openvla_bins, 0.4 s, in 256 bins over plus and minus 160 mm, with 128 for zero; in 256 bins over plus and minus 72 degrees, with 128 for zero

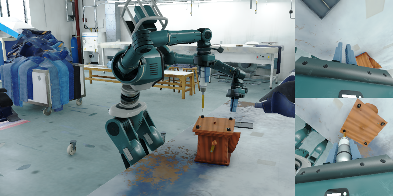R 272 -90 1469, 6 96 26, 43 21 -88, 31. L 496 68 1780, -18 98 -11, 36 -3 -93, 11. Base. Camera 623, -2 -97 -24

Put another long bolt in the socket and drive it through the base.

128 128 128 128 128 128 0 142 134 154 152 78 116 25 128 128 128
